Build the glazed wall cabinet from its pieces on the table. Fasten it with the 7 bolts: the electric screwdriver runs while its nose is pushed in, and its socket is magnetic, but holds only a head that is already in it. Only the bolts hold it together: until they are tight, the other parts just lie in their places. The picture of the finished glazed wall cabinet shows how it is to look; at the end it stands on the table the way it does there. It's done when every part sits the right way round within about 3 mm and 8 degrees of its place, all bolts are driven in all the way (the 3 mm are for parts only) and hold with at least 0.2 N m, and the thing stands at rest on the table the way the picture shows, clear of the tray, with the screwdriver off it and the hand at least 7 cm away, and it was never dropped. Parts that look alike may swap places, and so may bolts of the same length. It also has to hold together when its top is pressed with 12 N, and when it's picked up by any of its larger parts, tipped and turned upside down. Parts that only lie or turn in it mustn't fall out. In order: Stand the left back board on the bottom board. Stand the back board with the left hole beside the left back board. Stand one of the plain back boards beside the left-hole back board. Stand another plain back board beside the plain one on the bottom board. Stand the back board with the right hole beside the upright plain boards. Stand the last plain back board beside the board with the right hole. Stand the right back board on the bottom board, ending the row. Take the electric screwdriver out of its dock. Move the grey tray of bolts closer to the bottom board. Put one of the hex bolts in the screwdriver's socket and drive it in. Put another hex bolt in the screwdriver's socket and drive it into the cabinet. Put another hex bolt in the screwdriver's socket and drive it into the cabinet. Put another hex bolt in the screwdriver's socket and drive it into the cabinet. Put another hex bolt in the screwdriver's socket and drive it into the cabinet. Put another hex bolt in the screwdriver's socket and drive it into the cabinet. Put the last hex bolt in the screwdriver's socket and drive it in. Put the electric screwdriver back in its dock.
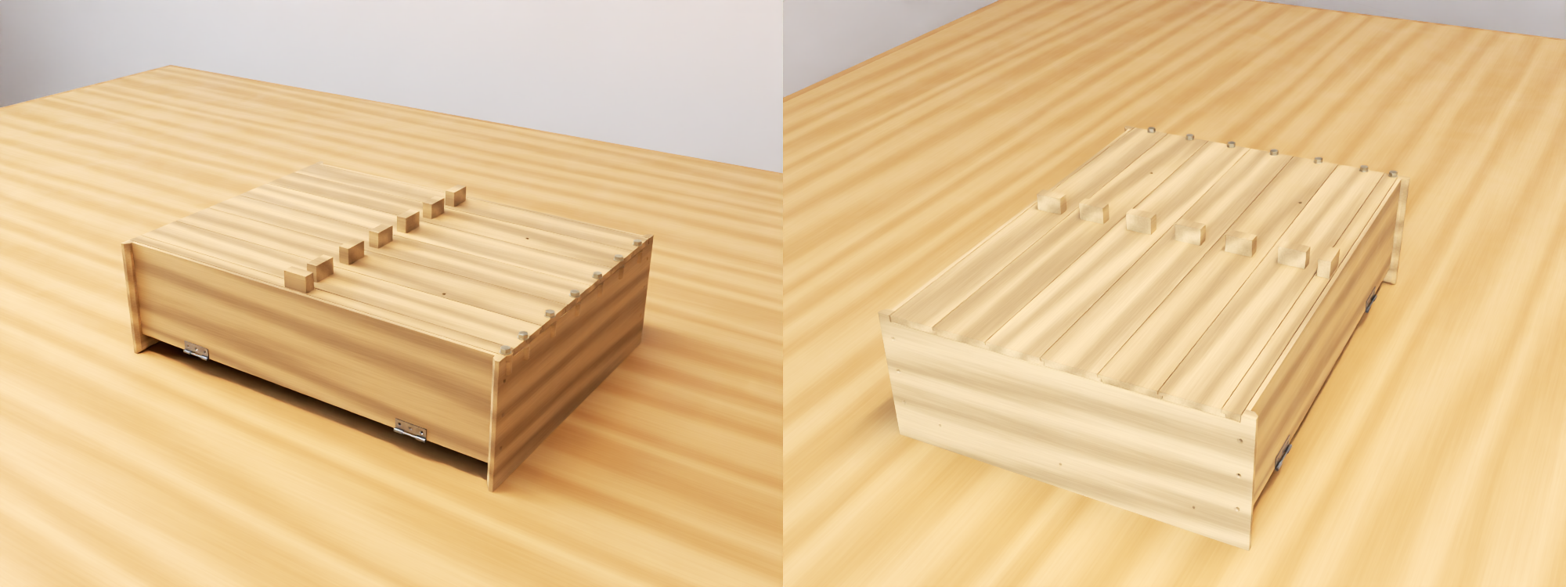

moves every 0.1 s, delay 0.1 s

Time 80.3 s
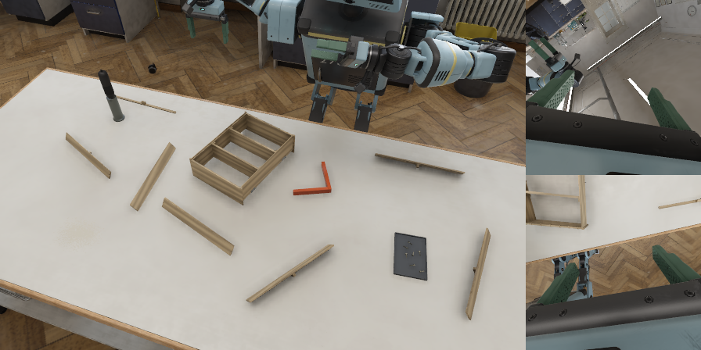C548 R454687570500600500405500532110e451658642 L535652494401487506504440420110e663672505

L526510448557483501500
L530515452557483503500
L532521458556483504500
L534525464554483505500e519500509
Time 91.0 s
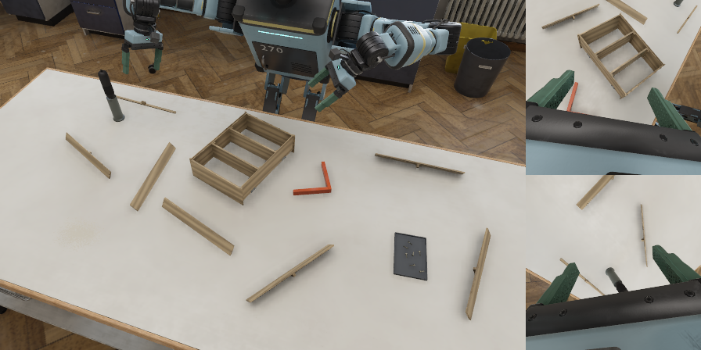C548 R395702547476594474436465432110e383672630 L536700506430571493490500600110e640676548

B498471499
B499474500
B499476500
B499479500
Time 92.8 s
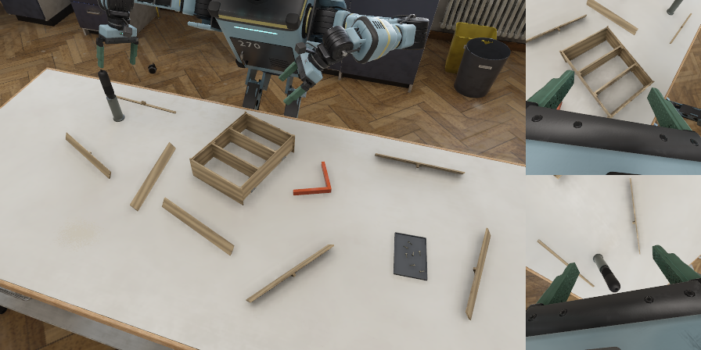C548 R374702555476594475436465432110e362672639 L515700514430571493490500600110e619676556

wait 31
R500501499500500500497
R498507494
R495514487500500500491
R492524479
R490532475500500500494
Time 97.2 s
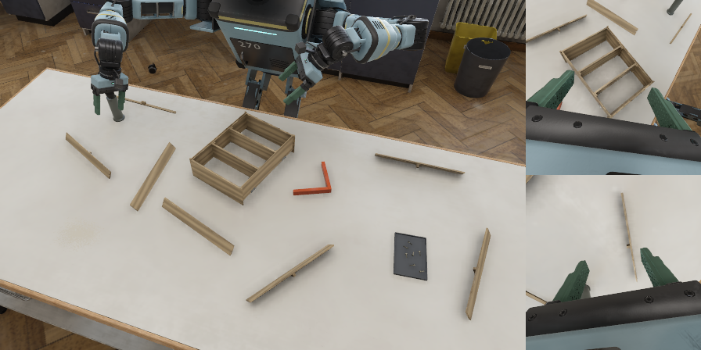C548 R363733529476594475435465432077e366682619 L515700514430571493490500600110e619677556

R489534470
R489533470499499501496
R491528474
R493523480
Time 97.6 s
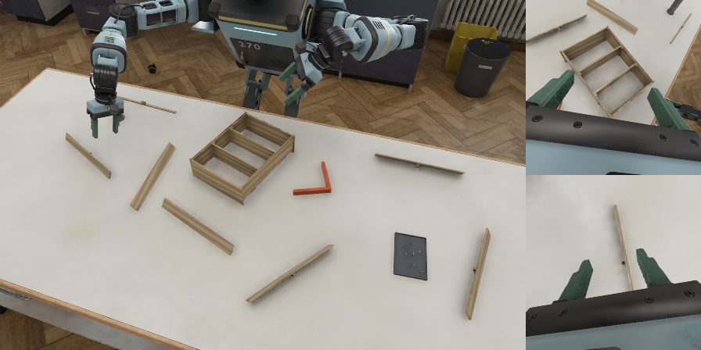C548 R359749516476594475436466432066e372689606 L515700514430571493490500600110e619677556

R495516486
R496512490
R497507493
R499504496500500500503
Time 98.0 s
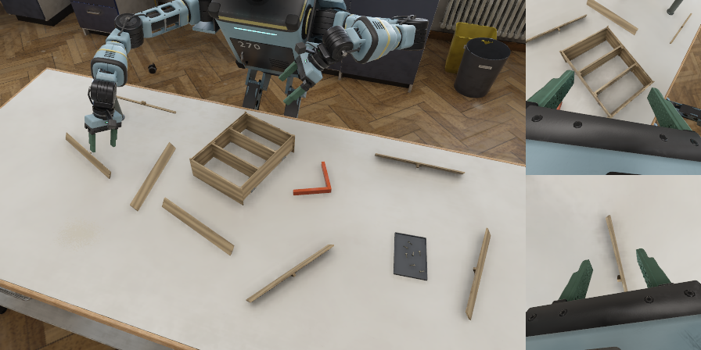C548 R356757509476594475436465432066e377695599 L515700514430571493490500600110e619677556

R499501498
R500501499500500500497
hold
hold
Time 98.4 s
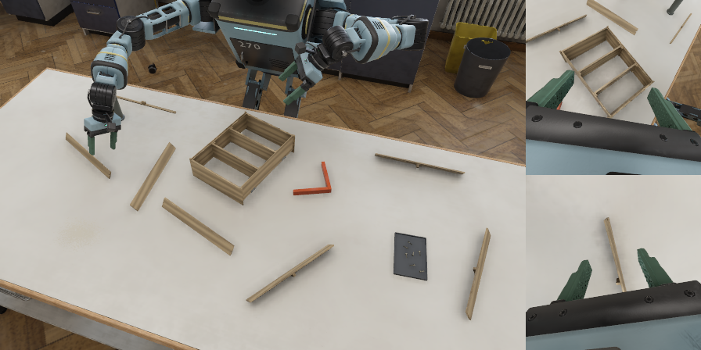C548 R356758508476594475436465432067e378696597 L515700514430571493490500600110e619677556

hold
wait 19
R500500500500500500490
R499504499
R498510497500500500476
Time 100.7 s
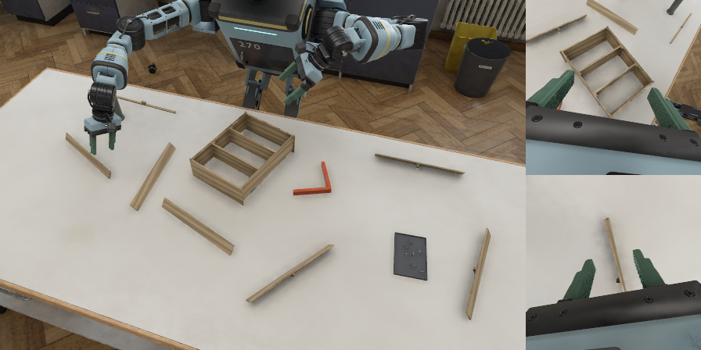C548 R356758508476594475436465432053e378696597 L515700514430571493490500600110e619677556

R497517495
R496522494500500500485
R495524494e512512489
R495521494
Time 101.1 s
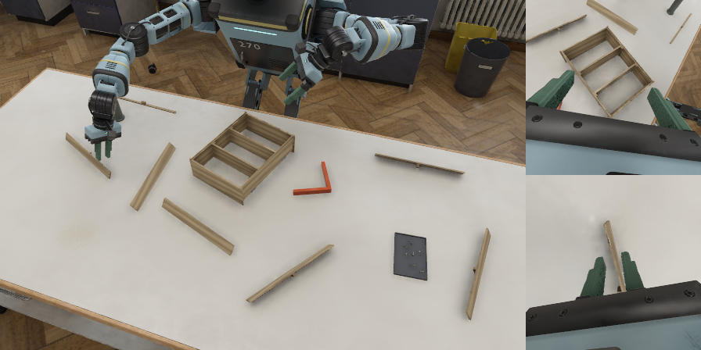C548 R354766506476594475436465431025e381700595 L515700514430571493490500600110e619677556

R496518494
R497517496
R496511496
R498507497
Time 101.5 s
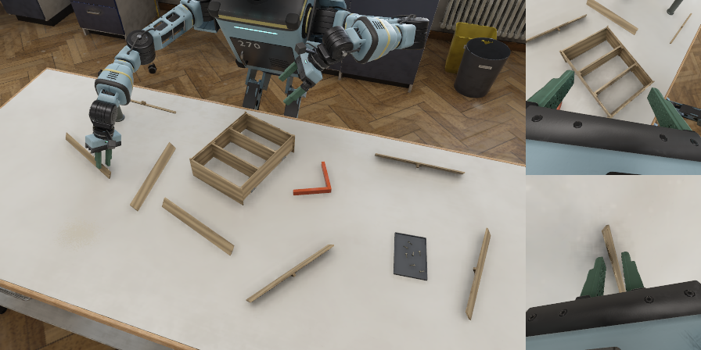C548 R352774503476594475436465431025e387706590 L515700514430571493490500600110e619677556

R499504499
R499502499
hold
hold
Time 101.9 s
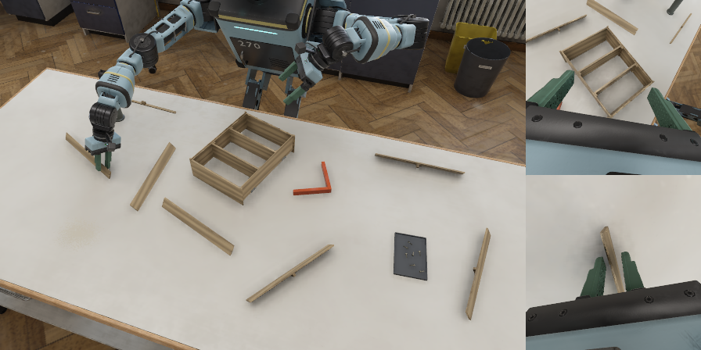C548 R352775503476594475436465432025e389708588 L515700514430571493490500600110e619676556

R500500500
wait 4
R500500500500500500485
hold
hold
hold
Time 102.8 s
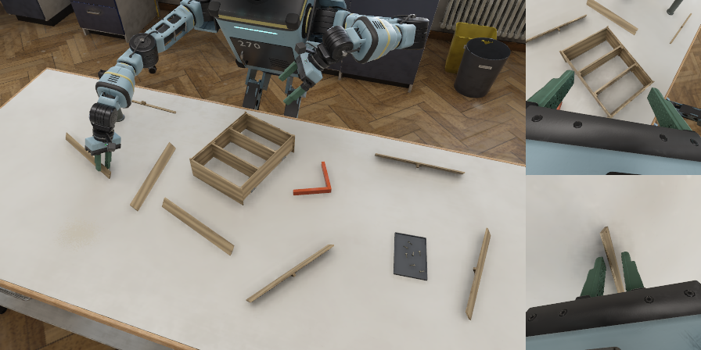C548 R352775503476594475436465432024e389708588 L515700514430571493490500600110e619676556

hold
hold
R500499500500500500490
hold
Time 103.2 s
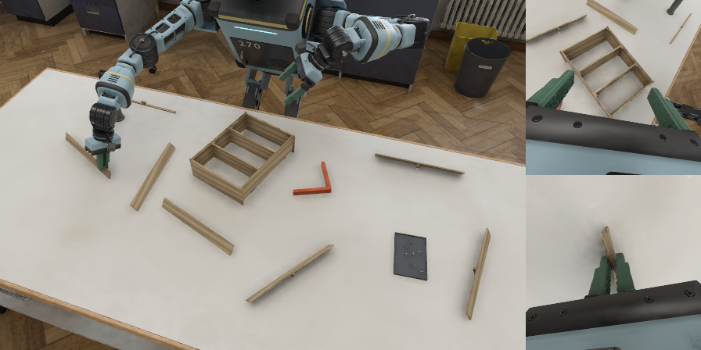C548 R352775503476594475436465432004e389708588 L515700514430571493490500600110e619676556

hold
hold
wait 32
R500498501 L499500501498502500496
R500492501 L497500502494506499500e498504497
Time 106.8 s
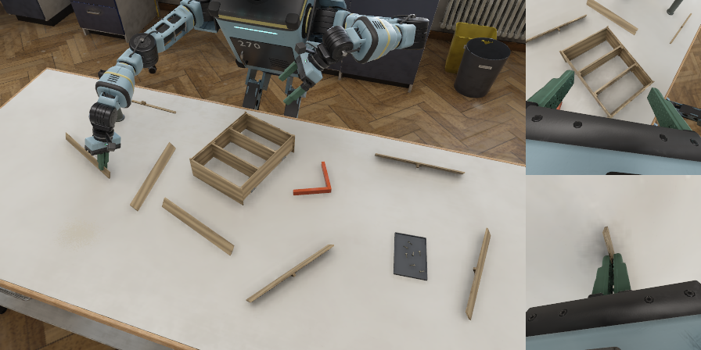C548 R352775503476594475436465432003e389708588 L515700514430571493490500600110e619676556

R500485501 L495500503489511498491
R502478501 L493499505483517497500
R505471500 L491498506479522497491
R511468499 L490499506478523497500
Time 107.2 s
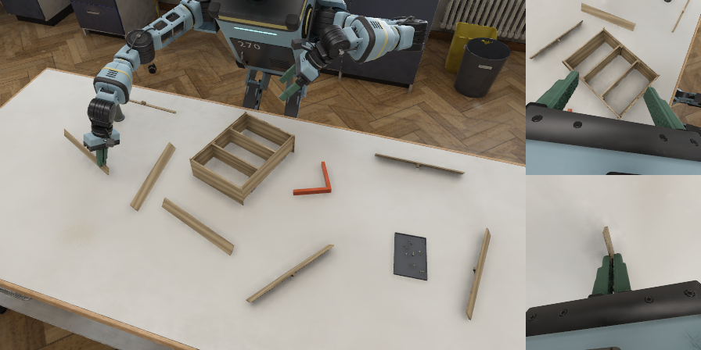C548 R352769503476594475436465432003e386704590 L513700516430572493507516598097e617677555

R519466495e498477502 L490500506478523497492
R527466492 L490500506479523496500
R535468492500501498500 L490499506479523496491
R538470493500502495500 L489498506479523497500e493495494
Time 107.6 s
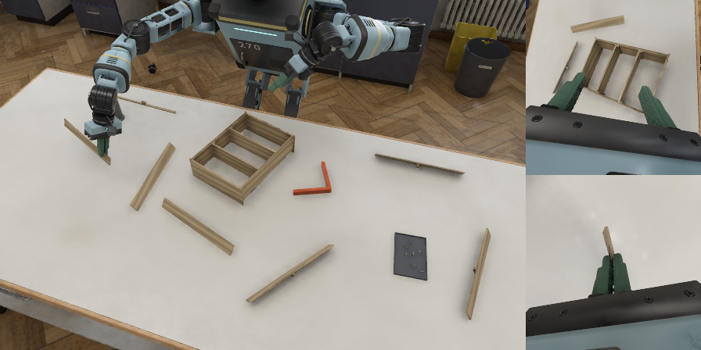C548 R360755501476594475436465432003e385695591 L508700518432573494541545579080e614678552

R540474497501503491500 L489500506479523497493
R543475501502505486500 L490500506479523497500
R546480507503507481500 L490501507479524497494
R548479511504509477500 L489498507479524497500
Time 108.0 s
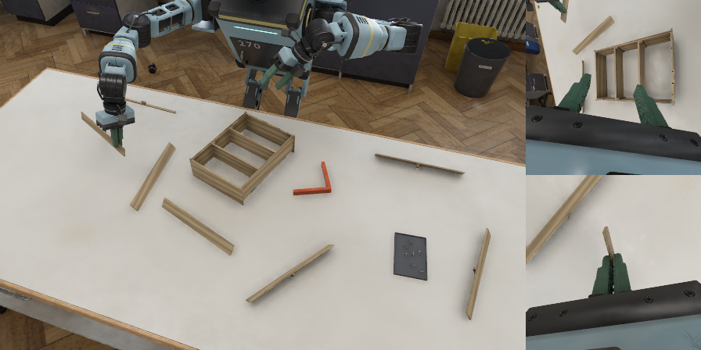C548 R378743500487596477428475435003e387688590 L504699521434574494566562542064e611676549

R548481514506510475500 L490499507479523497495e492496495
R549480514507509475500 L490499507479524497500
R549479514508509475500 L490499506480524497496
R549479515509509476500 L490500506480524497500
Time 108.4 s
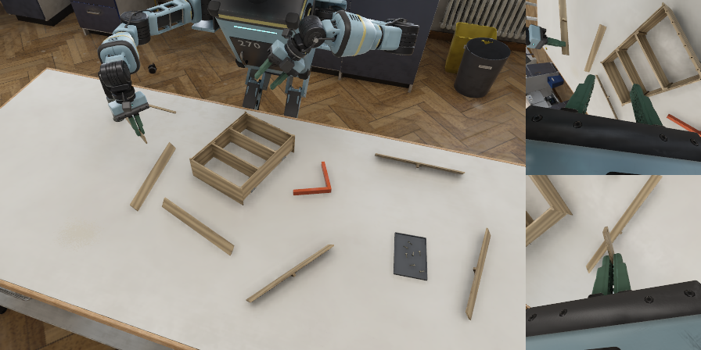C548 R399733505519597483416507445003e386687591 L499699524435576494576565494053e607675547

R550479516511509476500e498501502 L490500506479524497497
R549479515512509476500 L490500506480524497500e491496496
R548477514513508476500 L490499506480524497500
R549476515514507477500 L490498506480524497500
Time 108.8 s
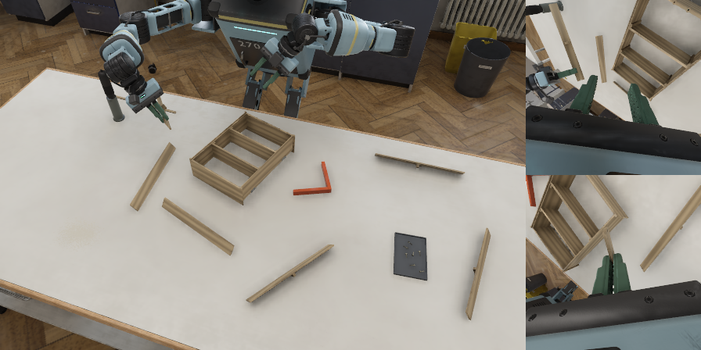C548 R421724512550586493419544461003e385688591 L495699527436577494568553449046e603675544

R547477515514506478500 L490500507480524496500
R541478513513505480500 L490499506480524497500
R534481511512504483500e500506499 L490499507480525497503
R527485508510503486500 L491500507480525497500e490496496
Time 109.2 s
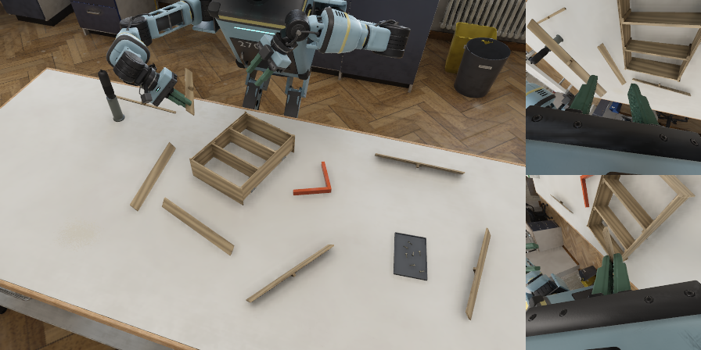C548 R441714518574567503435573480003e385692591 L490698529438578494544528415046e599674541

R521489506508502490500 L490499507481525497497
R516491505506501492500 L490498506481525497500
R511497504505501495500 L490500506481525496500
R507497502503501497500e500507499 L490499505481525497500
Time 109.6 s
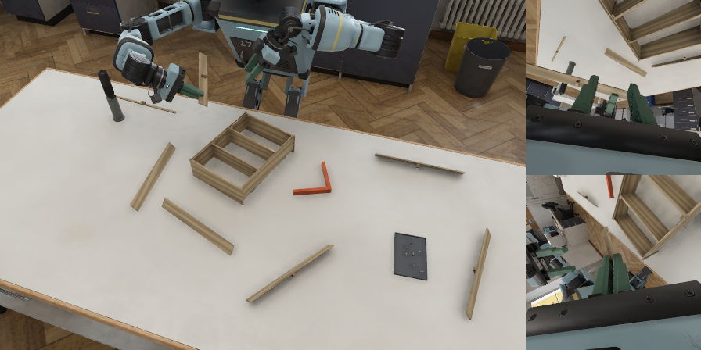C548 R451709521584553508448585493003e386693590 L486698532439579494508499400044e594673539

R505498502501500498500 L490499506481525497500e489497496
Re501505500 L490499506482525497500
L489498506482526497500
L490501506482526497500
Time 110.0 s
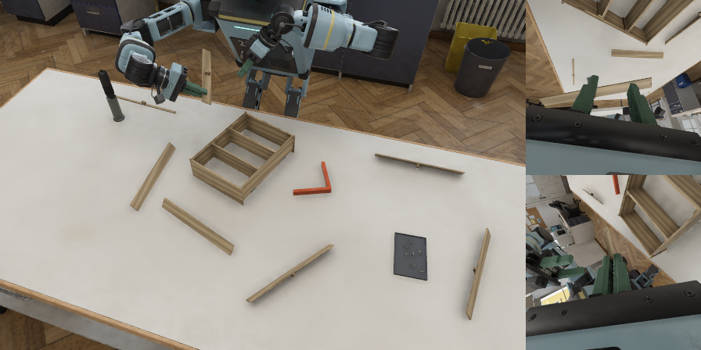C548 R453707522586550509450587495003e386695590 L481697535441581494470472409044e589672537

L490499506482526497500
L491499506482526497500
L490499506482526498500
L490499506482526498500e488497498
